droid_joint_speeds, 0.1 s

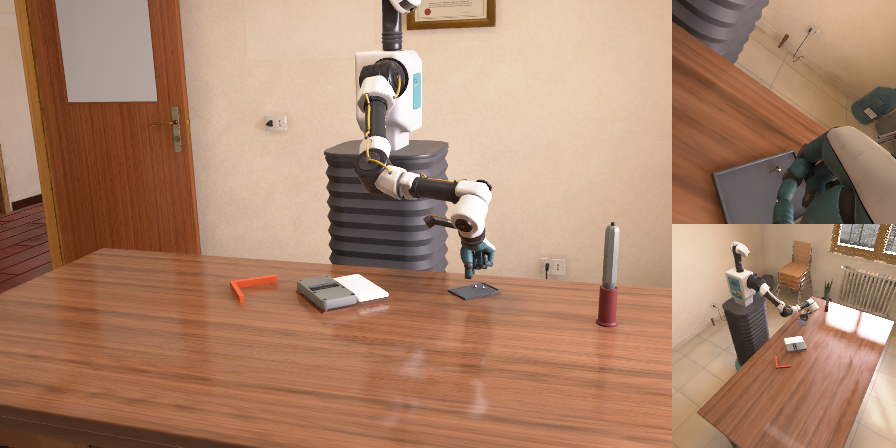R joints 9 46 73 81 -94 -100, 342 -454 44, -1 -2 -100, 2 100 -2, 0, tips 18 39 106, 20 52 108, 7 44 66, -10 41 58, -22 41 53. Torso joints 405. Base. Camera 704 -2191 653, -38 89 -25, 92 38 -4

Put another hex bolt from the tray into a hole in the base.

[0.04, -0.03, 0.07, -0.20, 0.11, 0.63, 1.00, 0.000, 0.000, 0.000, 0.000, 0.000, 0.000, 0.000, 0.000, 0.000, 0.000, 0.000, 0.000, 0.000, 0.000, 0.000, 0.000, 0.000, 0.000, 0.00]
